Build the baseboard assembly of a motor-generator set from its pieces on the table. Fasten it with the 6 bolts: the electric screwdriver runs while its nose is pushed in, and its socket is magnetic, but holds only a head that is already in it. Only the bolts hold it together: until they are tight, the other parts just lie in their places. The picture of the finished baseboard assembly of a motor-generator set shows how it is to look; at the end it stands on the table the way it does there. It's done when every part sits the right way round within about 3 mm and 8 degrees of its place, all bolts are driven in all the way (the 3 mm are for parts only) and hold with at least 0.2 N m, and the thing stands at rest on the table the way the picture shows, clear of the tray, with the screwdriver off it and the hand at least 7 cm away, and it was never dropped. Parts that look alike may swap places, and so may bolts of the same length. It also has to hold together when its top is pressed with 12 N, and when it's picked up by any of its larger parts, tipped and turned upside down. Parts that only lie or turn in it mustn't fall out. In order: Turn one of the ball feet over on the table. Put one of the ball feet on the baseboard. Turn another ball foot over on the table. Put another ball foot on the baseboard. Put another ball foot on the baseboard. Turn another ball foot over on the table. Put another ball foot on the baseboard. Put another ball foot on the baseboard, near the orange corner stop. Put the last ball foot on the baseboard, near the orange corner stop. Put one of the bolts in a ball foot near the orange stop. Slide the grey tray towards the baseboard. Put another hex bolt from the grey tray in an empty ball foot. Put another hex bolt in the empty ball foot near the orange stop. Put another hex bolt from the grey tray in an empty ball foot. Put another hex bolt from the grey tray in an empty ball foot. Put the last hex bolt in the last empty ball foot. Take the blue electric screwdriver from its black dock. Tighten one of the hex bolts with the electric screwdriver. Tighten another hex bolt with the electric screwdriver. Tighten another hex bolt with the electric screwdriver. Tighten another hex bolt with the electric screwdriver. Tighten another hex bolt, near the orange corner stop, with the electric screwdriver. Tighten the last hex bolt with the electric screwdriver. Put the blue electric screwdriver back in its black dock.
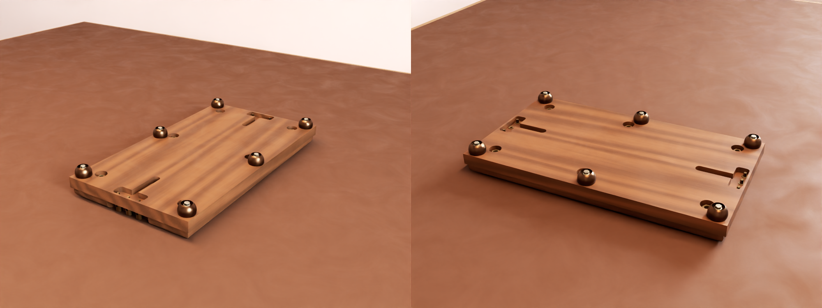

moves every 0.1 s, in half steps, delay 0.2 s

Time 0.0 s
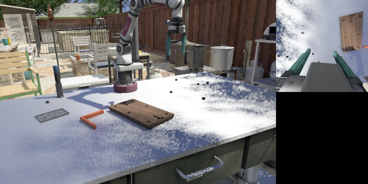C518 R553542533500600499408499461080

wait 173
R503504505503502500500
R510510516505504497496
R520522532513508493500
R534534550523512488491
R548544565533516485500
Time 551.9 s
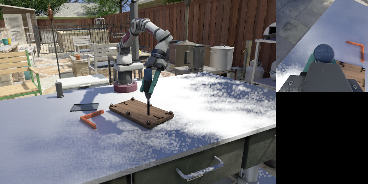C518 R507569451464581455422500562034

hold
hold
hold
hold
hold
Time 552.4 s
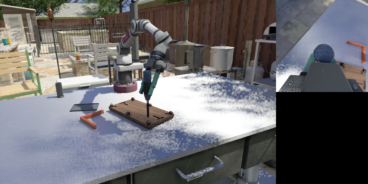C518 R507570450464581454421500562034

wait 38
R500500500
R502506501
R503510500
R503512500
R500510500
R500508500
R500504500
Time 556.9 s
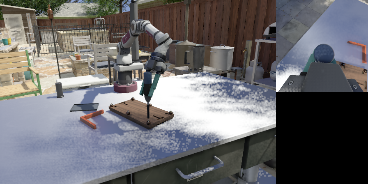C518 R507572450464581454421500562034

R500502500
R500502500
hold
R500500500
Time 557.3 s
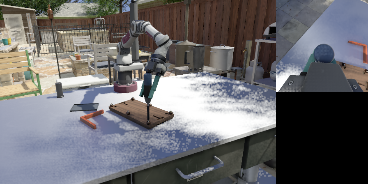C518 R507574450464581454421500562034

R500500500
hold
R500500500
hold
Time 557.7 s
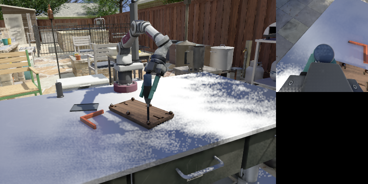C518 R507574450464581454421500562034

R498500499
hold
hold
R500500500
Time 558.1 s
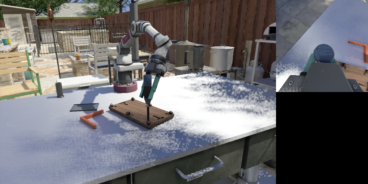C518 R507574450464581454421500561034

hold
hold
hold
hold
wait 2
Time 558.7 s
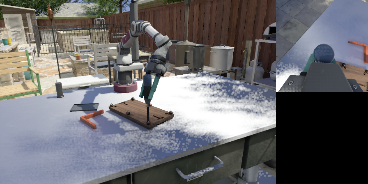C518 R507574450464582454421500562034

hold
hold
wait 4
R502500501
hold
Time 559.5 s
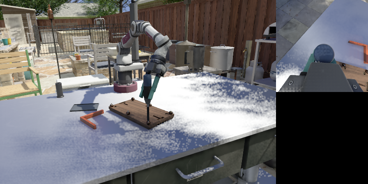C518 R507574450464582454421500562034

hold
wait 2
R502502501
R502504501
R500506500
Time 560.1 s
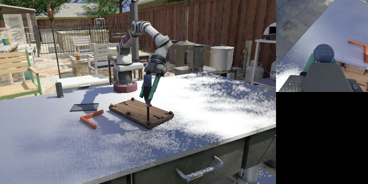C518 R507574450464581454421500562034

R500508500
R500510500
R500510500
hold
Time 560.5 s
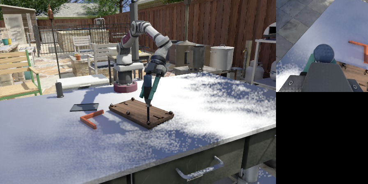C518 R507575450464581454421500561034

hold
hold
R500508500
hold
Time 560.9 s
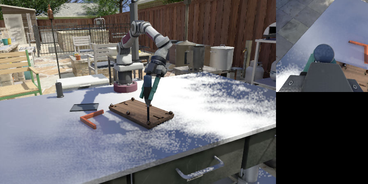C518 R507575450464581454421500561034

R499508502
hold
hold
hold
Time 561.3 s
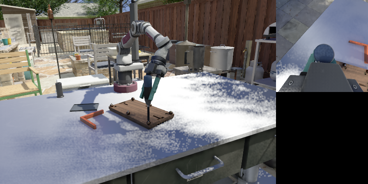C518 R507575450464581454421500561034

hold
R499504502
R499500502
hold
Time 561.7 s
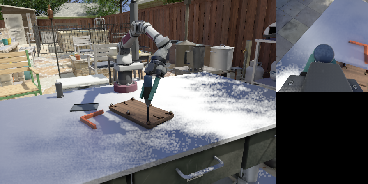C518 R507575450464581454421500561034

R499500502
hold
hold
hold
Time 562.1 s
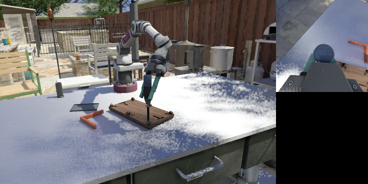C518 R507574450464581454421500562034

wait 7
R500500500
R500498500
R500498500
R499498502
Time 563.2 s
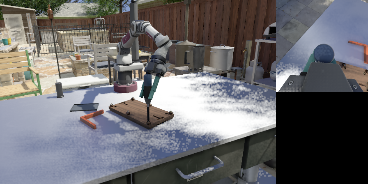C518 R507574450464581454421500562034

hold
hold
hold
R500500500
